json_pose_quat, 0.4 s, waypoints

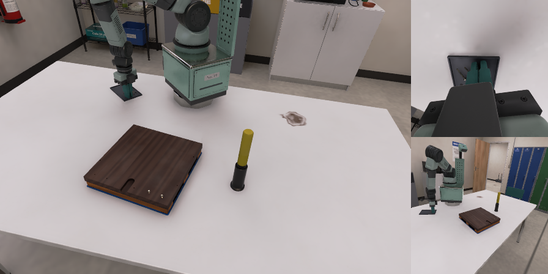R 271 -153 15, 0 0 -100, 94 33 0, 6. Camera 597 930 684, -45 -62 -65, -83 55 5
{"arm": {"position": [0.271, -0.153, 0.015], "rotation": [0.000, -0.578, -0.816, 0.000], "gripper": 0.006}}

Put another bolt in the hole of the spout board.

{"arm": {"position": [0.270, -0.154, 0.032], "rotation": [0.001, -0.578, -0.816, -0.001], "gripper": 0.003}}
